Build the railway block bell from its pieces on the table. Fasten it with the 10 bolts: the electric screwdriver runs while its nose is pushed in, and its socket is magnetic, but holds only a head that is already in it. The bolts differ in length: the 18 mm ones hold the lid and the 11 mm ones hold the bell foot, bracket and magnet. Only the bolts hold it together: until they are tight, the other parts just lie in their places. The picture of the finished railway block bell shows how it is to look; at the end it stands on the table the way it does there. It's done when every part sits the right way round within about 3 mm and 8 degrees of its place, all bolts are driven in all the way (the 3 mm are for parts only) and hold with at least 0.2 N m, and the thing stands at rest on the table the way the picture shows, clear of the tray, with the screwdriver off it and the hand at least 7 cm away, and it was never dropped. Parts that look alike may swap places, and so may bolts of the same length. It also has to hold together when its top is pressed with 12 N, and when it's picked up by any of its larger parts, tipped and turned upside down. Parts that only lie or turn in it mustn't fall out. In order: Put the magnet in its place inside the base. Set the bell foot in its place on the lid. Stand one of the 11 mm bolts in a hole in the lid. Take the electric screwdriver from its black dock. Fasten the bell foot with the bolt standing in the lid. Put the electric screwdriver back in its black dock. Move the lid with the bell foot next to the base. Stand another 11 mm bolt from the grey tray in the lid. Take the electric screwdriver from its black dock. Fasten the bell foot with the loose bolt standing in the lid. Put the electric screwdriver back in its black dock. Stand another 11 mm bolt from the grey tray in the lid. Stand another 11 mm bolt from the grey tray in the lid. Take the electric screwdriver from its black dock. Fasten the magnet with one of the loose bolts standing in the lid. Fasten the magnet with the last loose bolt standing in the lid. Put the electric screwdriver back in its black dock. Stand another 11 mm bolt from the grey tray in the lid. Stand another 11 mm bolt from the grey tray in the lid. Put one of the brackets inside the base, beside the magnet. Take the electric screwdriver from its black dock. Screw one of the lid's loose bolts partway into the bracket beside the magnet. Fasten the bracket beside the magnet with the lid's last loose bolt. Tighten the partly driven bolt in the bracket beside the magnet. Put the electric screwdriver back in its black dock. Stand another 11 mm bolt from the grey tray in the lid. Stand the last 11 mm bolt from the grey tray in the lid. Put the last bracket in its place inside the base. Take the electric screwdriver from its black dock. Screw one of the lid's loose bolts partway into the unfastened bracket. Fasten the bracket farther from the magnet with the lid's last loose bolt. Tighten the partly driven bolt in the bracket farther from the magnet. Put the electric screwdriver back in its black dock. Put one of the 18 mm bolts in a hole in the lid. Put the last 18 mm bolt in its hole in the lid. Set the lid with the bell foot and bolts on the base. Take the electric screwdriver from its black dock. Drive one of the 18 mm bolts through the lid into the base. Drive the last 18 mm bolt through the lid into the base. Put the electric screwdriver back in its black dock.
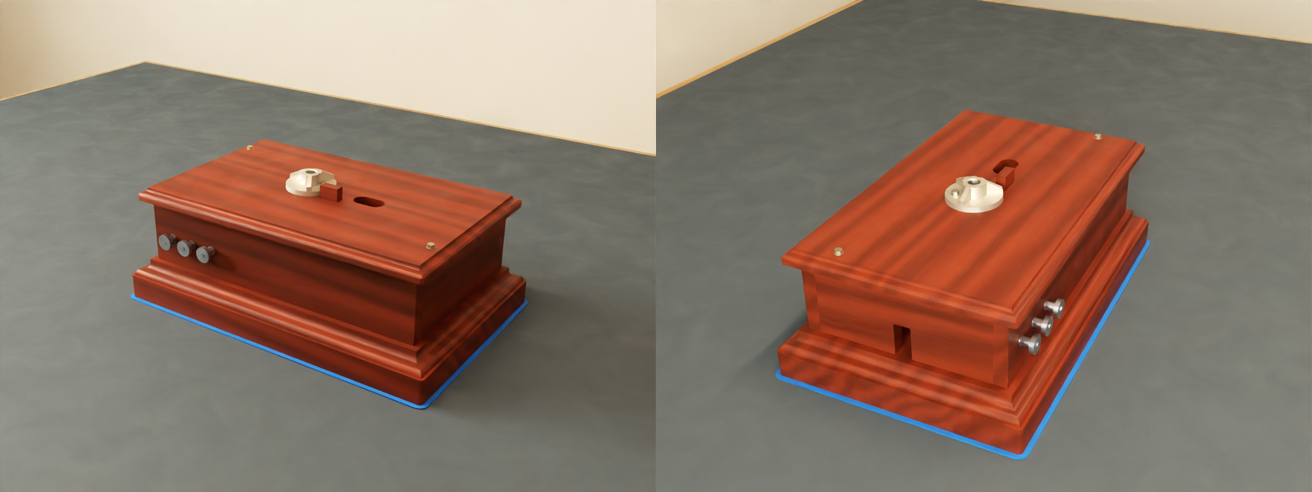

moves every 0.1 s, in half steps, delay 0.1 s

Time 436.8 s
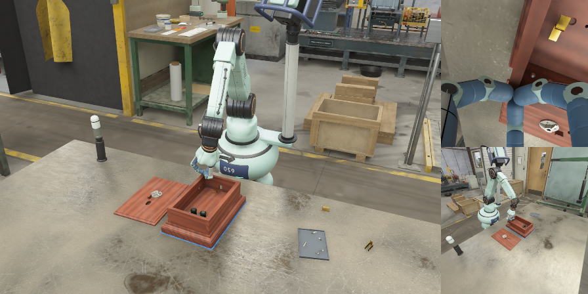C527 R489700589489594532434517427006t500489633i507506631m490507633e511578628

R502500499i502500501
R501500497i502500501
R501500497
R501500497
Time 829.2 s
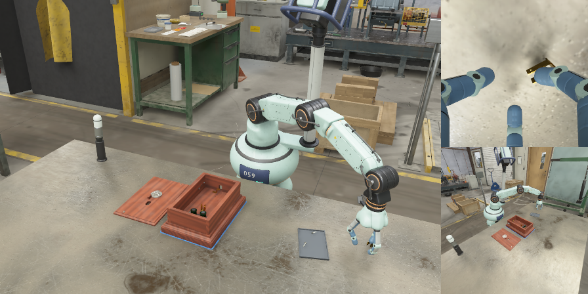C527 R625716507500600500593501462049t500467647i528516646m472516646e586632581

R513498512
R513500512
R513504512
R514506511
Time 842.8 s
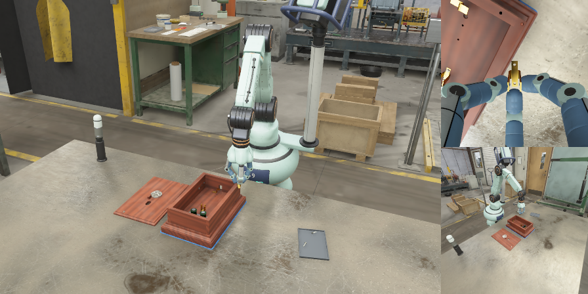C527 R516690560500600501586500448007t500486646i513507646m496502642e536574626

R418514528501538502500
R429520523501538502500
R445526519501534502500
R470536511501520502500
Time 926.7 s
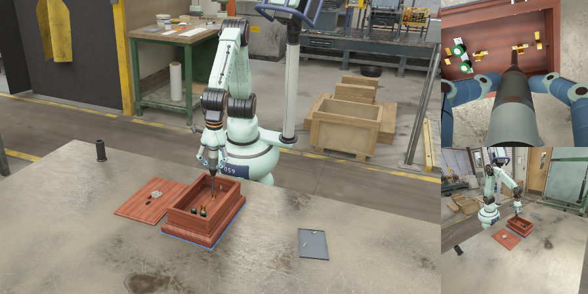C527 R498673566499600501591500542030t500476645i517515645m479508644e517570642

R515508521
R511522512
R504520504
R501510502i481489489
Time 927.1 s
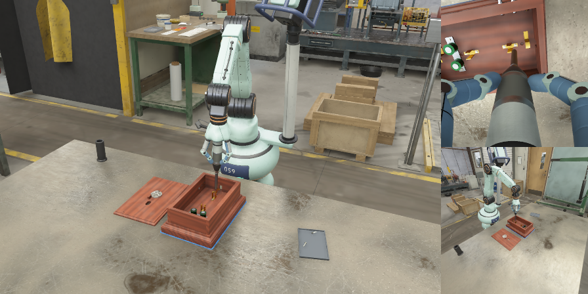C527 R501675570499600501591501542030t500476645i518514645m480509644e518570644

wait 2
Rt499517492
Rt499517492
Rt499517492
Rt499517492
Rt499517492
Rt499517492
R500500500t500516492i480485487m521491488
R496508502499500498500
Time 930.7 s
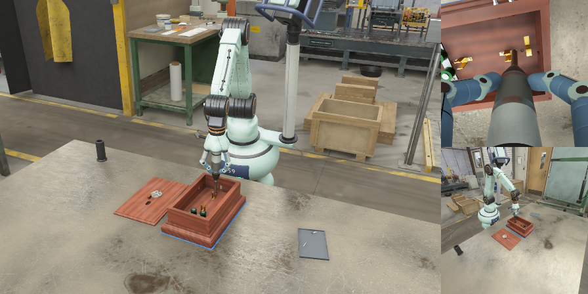C527 R500684571500600500591500542030t500476644i520513645m481509643e516571640

R500512500i479487487m519489489
hold
R500512500
hold
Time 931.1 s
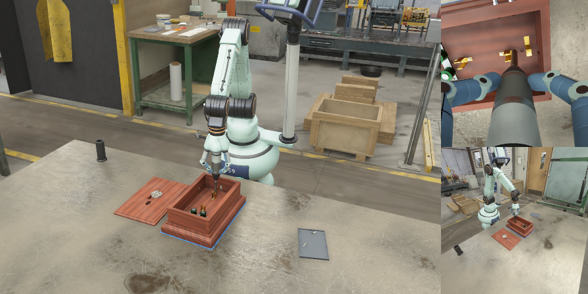C527 R500684571500600500591500542030t500476644i519513644m481509643e516571640

hold
R500514500
hold
R499512503m516487490
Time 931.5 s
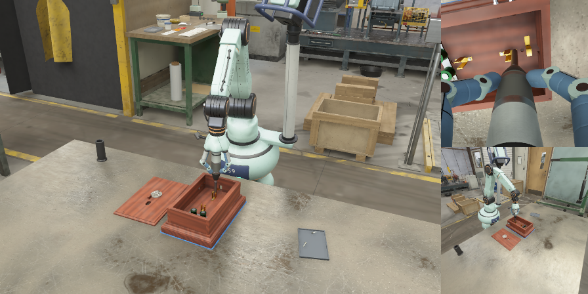C527 R500684570501600499590500543030t500476644i523509644m485513643e516571640

Ri477489488
Ri478488488m518489489
hold
hold
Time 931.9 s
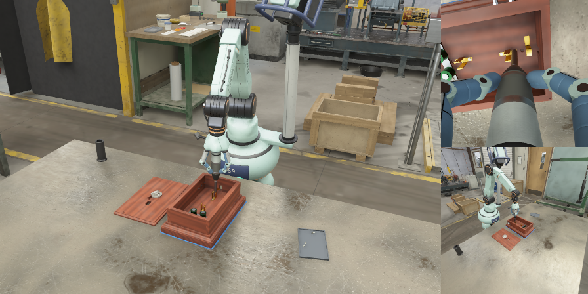C527 R500684571500600499591500542030t500476644i522510644m484512643e516571640

Ri478488488m518489489
R500514500
Ri478487488
Ri476489488m517487490
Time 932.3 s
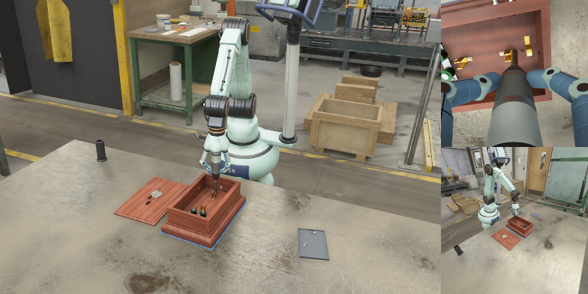C527 R500684571501600499591500542030t500476644i522510644m484512643e516571640

hold
R499512503
Rm517488489
Ri477489488
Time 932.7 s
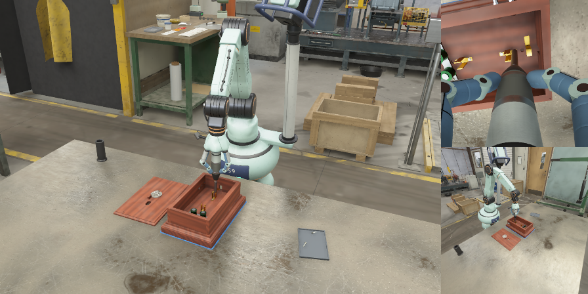C527 R500684571500600499591500542030t500476644i522510644m484511643e516571640

R500514500
hold
hold
hold
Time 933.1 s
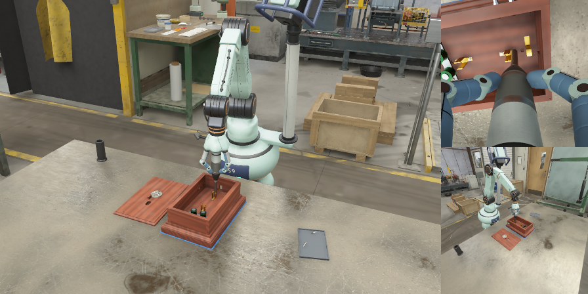C527 R500684571500600499591500542030t500476644i522510644m484511643e516571640

hold
hold
hold
R501508502
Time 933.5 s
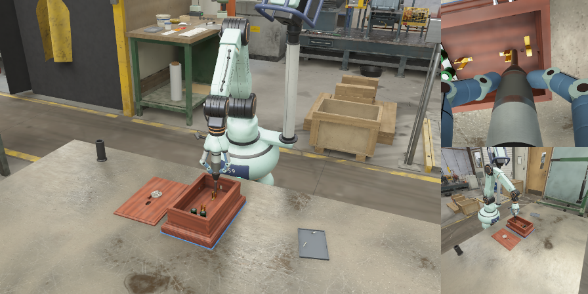C527 R500684571500600499591500542030t500476644i522510644m484511643e516571640

R501502502
R499496503
R499490503
R500488500
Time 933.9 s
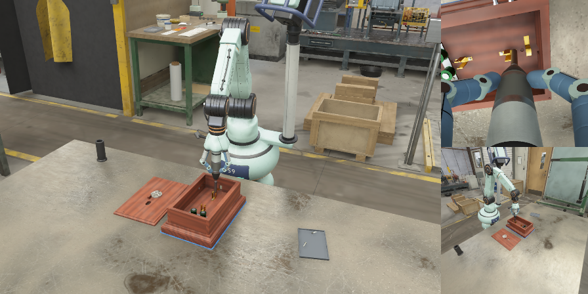C527 R500683571501600500591500542030t500476645i522511644m483511643e517571641

R499484498
R500484500m518489489
hold
hold
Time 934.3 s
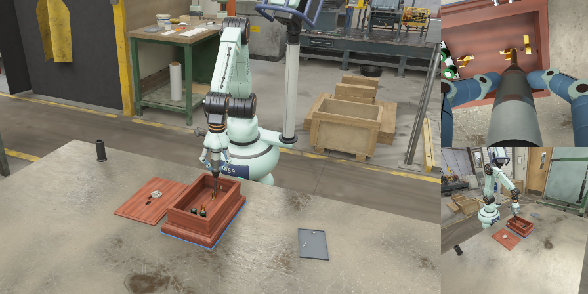C527 R500681571500600500591500542030t500475645i521511645m483511643e517571642

Ri478488487
Rm519489489
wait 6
Ri478487488m519490489
hold
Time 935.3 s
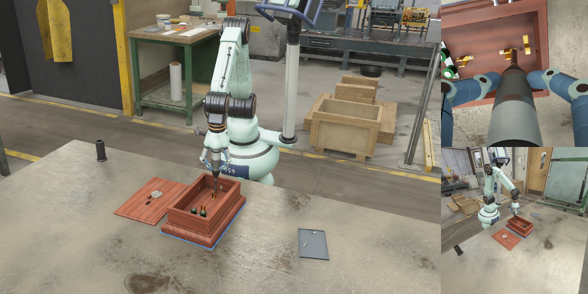C527 R500681571500600500591500542030t500475645i521511645m483511643e517571642

hold
Ri478488487
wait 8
Ri478487487
hold
hold
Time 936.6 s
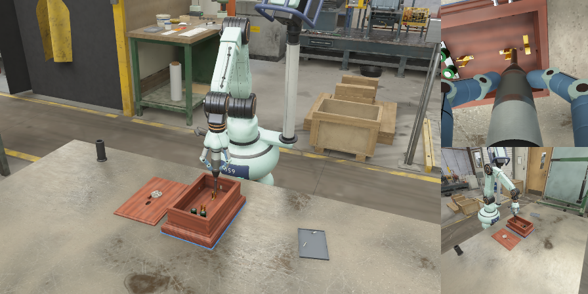C527 R500681571500600500591500542030t500475645i522510645m484511643e517571642

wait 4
Rm518489489
hold
hold
hold
R500492500
R500482500
R500468500500502500500
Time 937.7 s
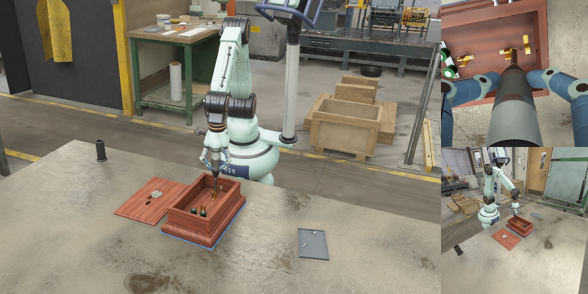C527 R500679571500600500591500542030t500475645i522510645m484511643e517570643

R496448502500508500500
R487434509500514500500
R464434522500520500500
R442442536500524500500
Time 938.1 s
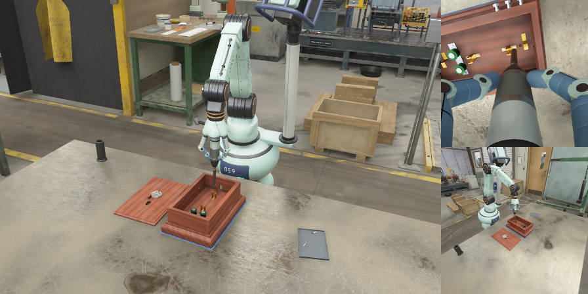C527 R496667573500600500595500532030t500475645i522510645m484511643e518568650

R427460546502524499500
R422478550502522499500
R419490552501522502500
R415494554501522502500
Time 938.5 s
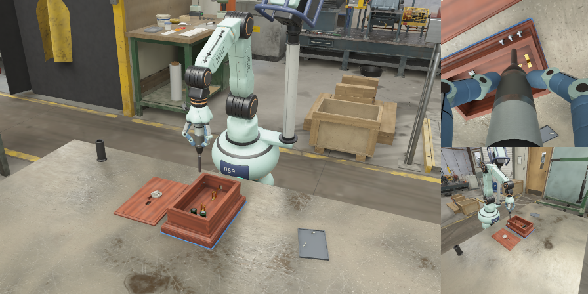C527 R479661584501600499599499515030t500475645i522510645m484511643e520567655

R417496553503520501500
R414498552503520501500
R419496552501520502500
R420494554501522502500
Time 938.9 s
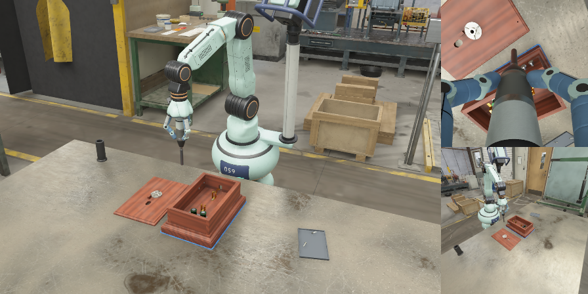C527 R461661596502600499600498499030t500475645i522510645m484511643e518567654

R419496552501522502500
R418500550501520502500
R417500553503520501500
R419500557503520501500
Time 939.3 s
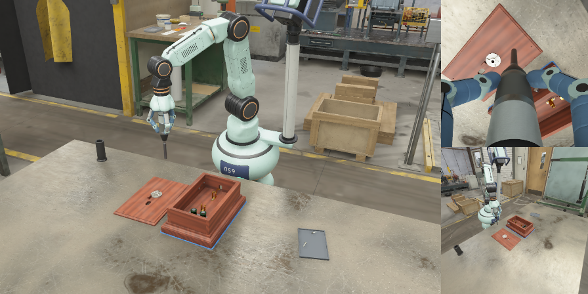C527 R443660607502600499599498483030t500475645i522510645m484511643e512569651

R422498555501520502500
R422498550501520502500i477488487
R421498551501520502500
R419500552501520502500
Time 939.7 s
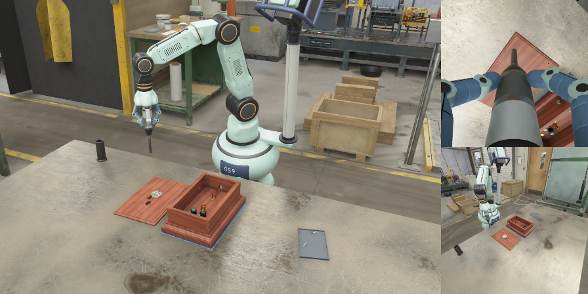C527 R426660619502600499595498468030t500475645i522510645m484511643e502571649

R417500553501520502500
R419498552503520501500
R417496553503520501500i478487487
R418496550501520502500
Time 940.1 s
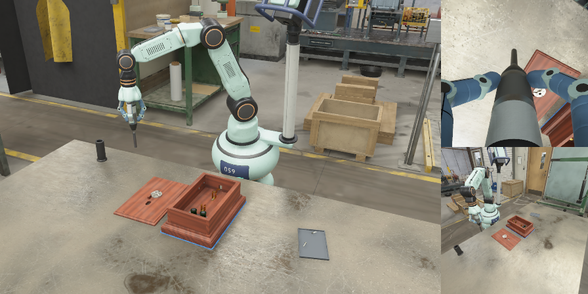C527 R408660631502600500589498454030t500475645i522510645m484511643e489576650

R419498552501520502500
R421498551501520502500
R419498552501520502500
R419498552501522502500
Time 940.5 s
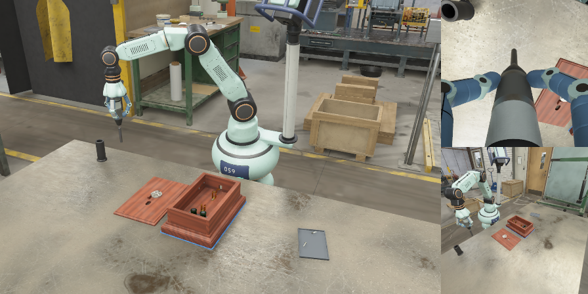C527 R389660643502600500580498441030t500475645i522510645m484511643e474584653

R421498551501522502500
R422498550501522502500
R430500544501520502500
R440502537501518502500
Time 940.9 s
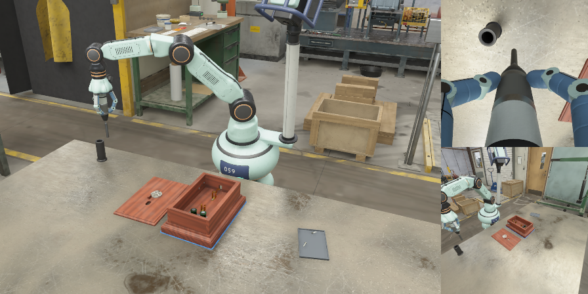C527 R373660653502600500570499428030t500475645i522510645m484511643e459597658

R451508531500516500500
R462512523500514500500
R478512513501512502500
R490510507501508502500
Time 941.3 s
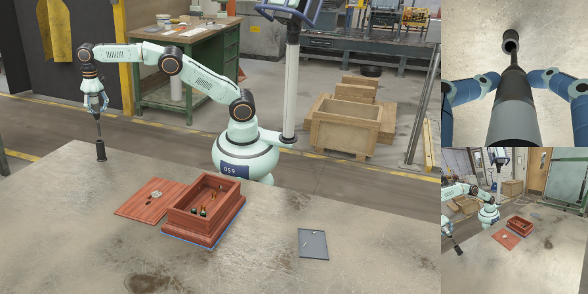C527 R364663659501600500561499420030t500475645i522510645m484511643e450607662

hold
hold
hold
hold
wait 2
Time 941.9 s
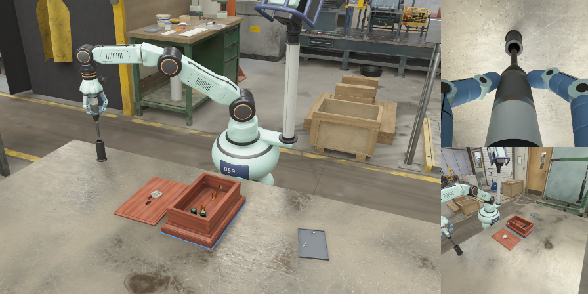C527 R364663659501600500560499420030t500475645i522510645m484511643e450607662

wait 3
Ri477489487m517488489
R500508500
R500524500498502501500
R502544499
R502560499
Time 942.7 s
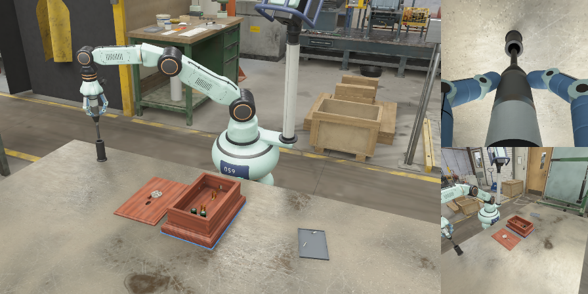C527 R364667659501600499559499420030t500475645i521511645m483511643e450607662

R500570500
R500572500
R500564500
R502550499
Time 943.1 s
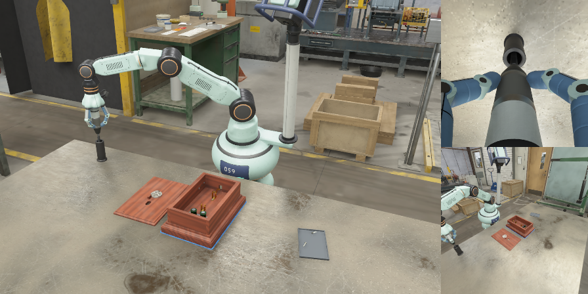C527 R364683659501600499559499420030t500475645i521511645m483511643e449609661

R502536499
R500524500
R500512500
hold
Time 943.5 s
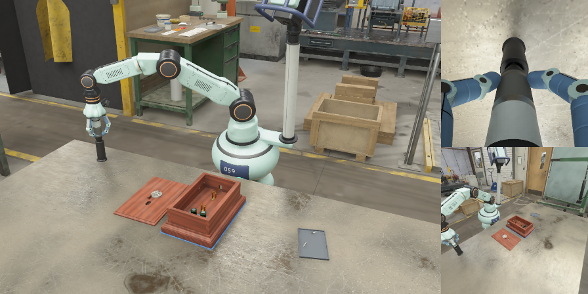C527 R364691659501600499559499420030t500475645i521511645m483511643e448610661

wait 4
R499498498
hold
hold
Rt500514494i480490490m515490491
Rt500506498i491496497m507496497
Rt500499500i501500500m499500500
Rt500497500i502501500m498501500
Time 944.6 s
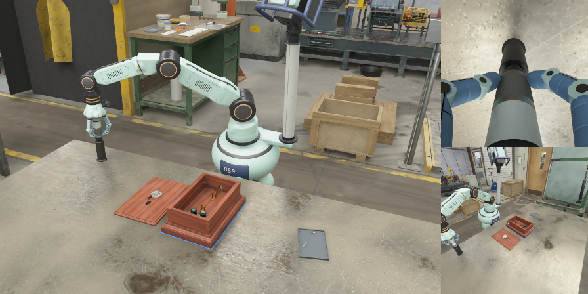C527 R364691659501600499559499420031t500475645i522511645m483511644e448610660

Rt500497500i502502500m497501500
hold
R500498500m499501500
R500500500i502501500m496502501
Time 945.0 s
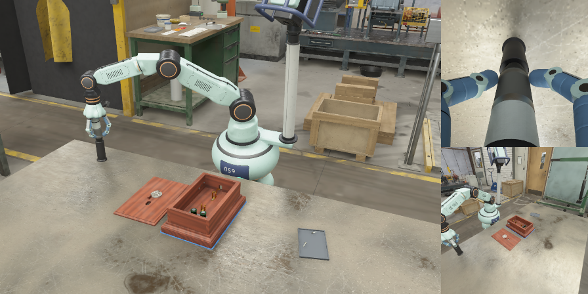C527 R364691659501600499559499420037t500472645i524513645m480512644e448610660

R500502500t500496501i504503501m493504502
Rt500491501i509506501m488506502
Rt500491501m489505502
R500498500
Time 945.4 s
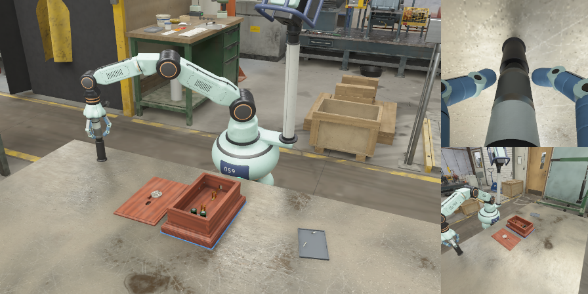C527 R364691659501600499559499420051t500466646i529516646m472517646e448610660

Rt500497500
Rm498501500
Ri501501500m499501500
R500498500
hold
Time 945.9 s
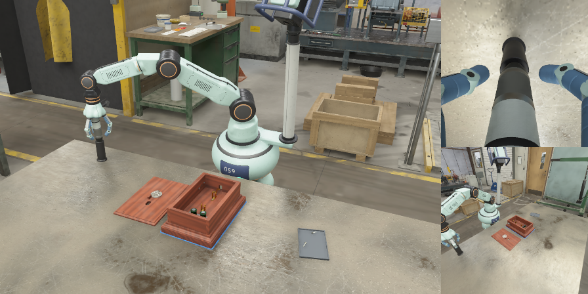C527 R364691659501600499559499420061t500461646i533519646m466519647e448610660

hold
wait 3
R501490502
R501476502
R500454500
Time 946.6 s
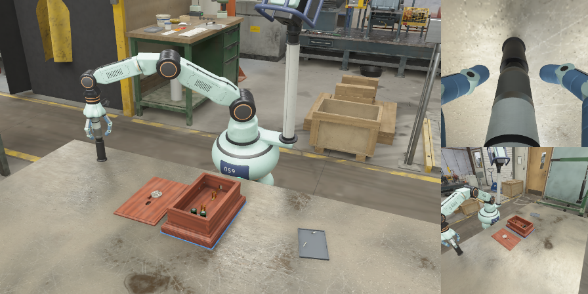C527 R364689659501600499559499420062t500461646i534519646m466519647e449609661

R501434497
R501420497
R499414498
R500422500
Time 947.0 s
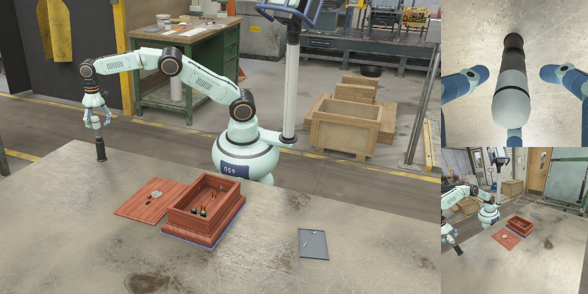C527 R364673659500600499559499420062t500461646i534519646m466519647e450606661

R498434501
R499444503
R501458502
R502474499
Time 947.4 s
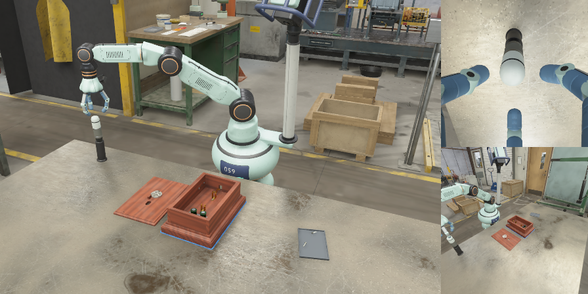C527 R364659659500600499559499420062t500461646i534519646m466519647e450607663

hold
R500500500
hold
hold
hold
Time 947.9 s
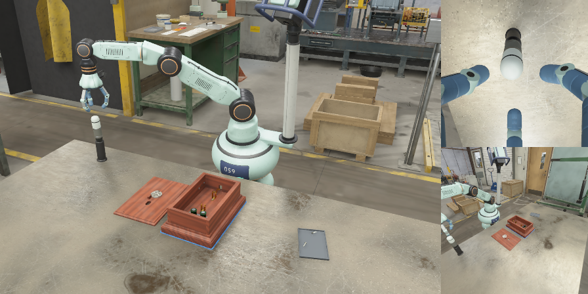C527 R364657659501600499559499420062t500461646i534519646m466519647e449607663

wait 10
Rt500499501i501501501m499500500
Rt500491503i507504503m493504502
Rt500477504i520512503m480512503
Rt500465501i529517501m469518501
Rt500467498i529517498m470517498
Ri520512497
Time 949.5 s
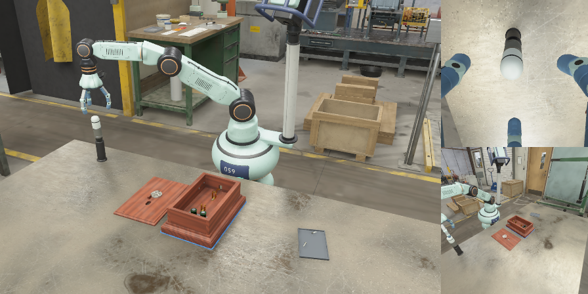C527 R364657659501600499559499420127t500428649i561535649m438536649e449607663

Rt500491497i510506497m491505497
Rt500496499
Rt500498499
hold
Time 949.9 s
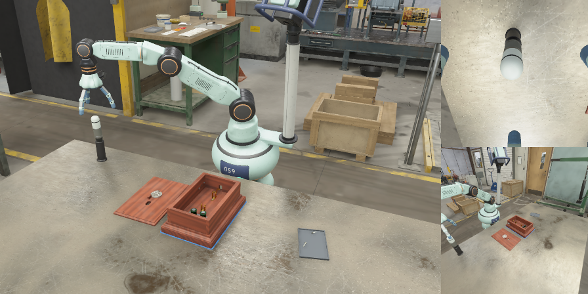C527 R364657659501600499559499420142t500417647i571541647m430540646e449607663

hold
R502498499500498500500t500502501i498499501m503499501
R507490496500494500500t500506502i493496503m508496503
R519484488500490500500t500511503i486492504m514492504
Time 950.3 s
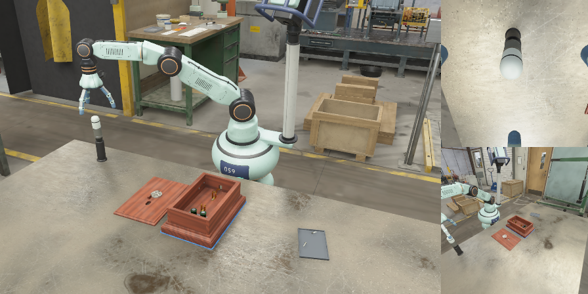C527 R365656658501600499561499421142t500420647i569540647m432539647e450606662

R541490475500484500500t500518504i476486505m524486505
R563502464500478500500t500516503i479487504m521488504
R579510456502476499500t500519501i475485500m525486500
R583514451502476499500t500511499i487492499m513493499
